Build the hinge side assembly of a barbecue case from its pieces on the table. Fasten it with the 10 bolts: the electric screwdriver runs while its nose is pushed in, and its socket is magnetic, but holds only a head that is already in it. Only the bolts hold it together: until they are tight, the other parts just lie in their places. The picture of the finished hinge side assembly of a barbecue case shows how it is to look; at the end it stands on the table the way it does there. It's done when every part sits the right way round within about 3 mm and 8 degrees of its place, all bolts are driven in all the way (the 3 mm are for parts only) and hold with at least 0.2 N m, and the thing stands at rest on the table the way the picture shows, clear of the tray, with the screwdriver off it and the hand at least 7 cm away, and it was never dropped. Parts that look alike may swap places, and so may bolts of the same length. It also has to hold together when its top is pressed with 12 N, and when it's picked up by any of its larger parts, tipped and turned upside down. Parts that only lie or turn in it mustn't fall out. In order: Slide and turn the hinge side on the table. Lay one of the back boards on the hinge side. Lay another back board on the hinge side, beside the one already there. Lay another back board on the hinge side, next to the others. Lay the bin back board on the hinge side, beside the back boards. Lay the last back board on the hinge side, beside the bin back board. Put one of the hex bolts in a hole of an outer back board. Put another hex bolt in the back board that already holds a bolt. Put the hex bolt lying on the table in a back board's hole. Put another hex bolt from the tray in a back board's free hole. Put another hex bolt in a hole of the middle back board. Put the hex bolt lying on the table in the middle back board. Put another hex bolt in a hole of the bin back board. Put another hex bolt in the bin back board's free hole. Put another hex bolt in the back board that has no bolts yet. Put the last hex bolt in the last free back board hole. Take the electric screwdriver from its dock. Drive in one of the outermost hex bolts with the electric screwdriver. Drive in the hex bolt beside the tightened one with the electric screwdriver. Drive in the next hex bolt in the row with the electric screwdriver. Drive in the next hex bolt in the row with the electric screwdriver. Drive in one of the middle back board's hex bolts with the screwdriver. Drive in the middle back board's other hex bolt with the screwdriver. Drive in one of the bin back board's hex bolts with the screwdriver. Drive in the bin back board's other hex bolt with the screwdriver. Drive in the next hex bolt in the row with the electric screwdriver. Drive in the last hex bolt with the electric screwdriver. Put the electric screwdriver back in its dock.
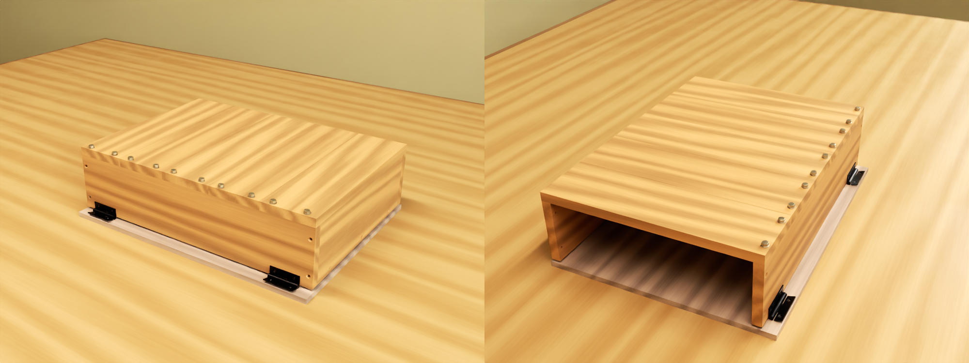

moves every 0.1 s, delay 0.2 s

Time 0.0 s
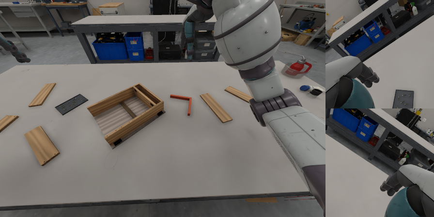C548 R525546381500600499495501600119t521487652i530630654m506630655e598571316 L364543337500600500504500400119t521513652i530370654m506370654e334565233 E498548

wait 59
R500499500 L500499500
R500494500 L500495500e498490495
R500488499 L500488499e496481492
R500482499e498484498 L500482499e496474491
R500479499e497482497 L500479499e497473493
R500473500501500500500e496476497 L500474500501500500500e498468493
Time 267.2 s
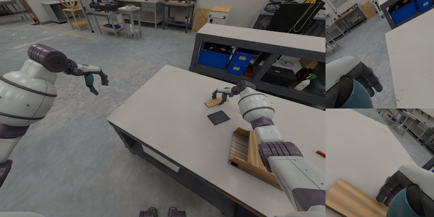C550 R621669416498600501468499595056t521519653i530595654m506596654e618615281 L406600375500600500475500403066t521485653i530399655m506399654e353598261 E500550

R541506493499520499500
R541506493500521499500t502513499
R540506492500521499500
R540506492500521499500i499492499
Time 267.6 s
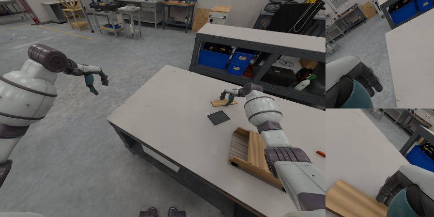C550 R637669414498600501495499600056t521519653i531595654m506596654e621615276 L406600375500600500475500403066t521485653i530399655m506399654e353598261 E500550

R540506492499521499500
R540506493499521499500
R541506493499521499500
R541506492500521499500
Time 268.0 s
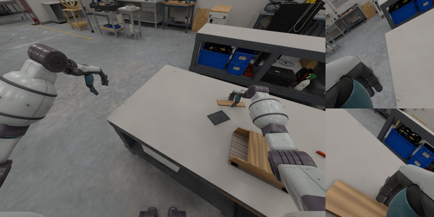C550 R652669412498600501523500597056t521518653i530594654m506596654e623615275 L406600375500600500475500403066t521485653i530399655m506399654e353598261 E500550

R541506492500521499500
R539506490499520499500
R536506488499519499500
R533506483500518499500
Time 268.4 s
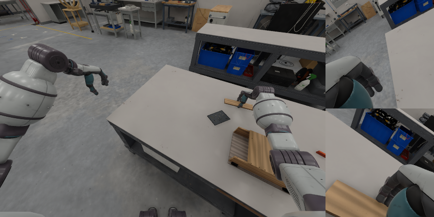C550 R667669409498600501548500588057t522518653i530594654m506596654e624614275 L406600375500600500475500403066t521485653i530399655m506399654e353598261 E500550

R529506477500515499500
R525506471499513499500
R522506466499511499500
R519506462499510499500
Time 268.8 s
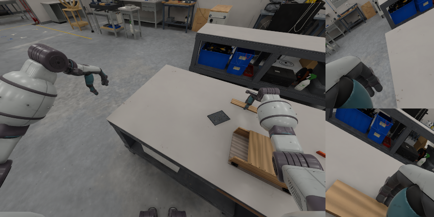C551 R678669401499600502565500576056t522518653i530594654m506596654e626615271 L406600375500600500475500403066t521485653i530399655m506399654e353598261 E500550

R518506460499510500500
R517506461499509500500
R517506462499509500500
R517506462499509500500
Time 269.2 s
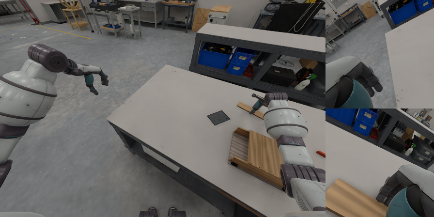C550 R685669387499600502575499567056t523519653i530595654m506596654e629619258 L406600375500600500475500403066t521485653i530399655m506399654e352598261 E500550

R517506461499509500500t499514498
R517506461498509500500
R517506461498509500500
R517506462499509500500t498513498
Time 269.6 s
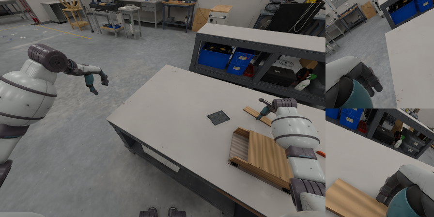C550 R691669372499600502582500557056t524519653i530595654m506596654e632621247 L406600375501600500475500403066t521485653i530399655m506399654e353598261 E500550

R517506461499509500500
R515506467499508500500
R509506480
R504506492498502500500
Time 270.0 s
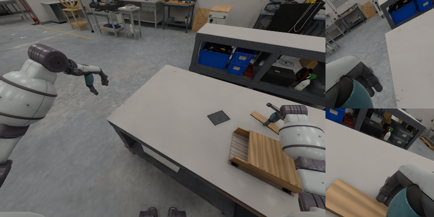C550 R698669358500600502588499547056t523518653i530595654m506596654e633623236 L406600375501600500475500403066t521485653i530399655m506399654e353598261 E500550

R501506497
hold
Re473521513
R502506495
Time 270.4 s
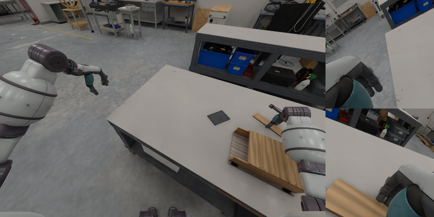C551 R699669357500600501589500546056t523518653i530594654m506596654e634623235 L406600375500600500475500403066t521485653i530399655m506399654e353598260 E500550

R505507485500504501500
R511507472499507500500
R516506462499509500500t499513499
R517506460499509500500
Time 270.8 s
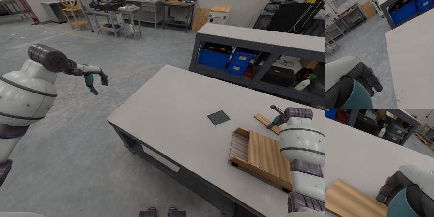C551 R701669351499600502591500542056t522518653i530595654m506596654e627629235 L406601375500600500475500403066t521485653i530399655m506399654e353598260 E500550

R517506461499509500500
R517506461499509500500
R517506461499509500500
R517506461499509500500
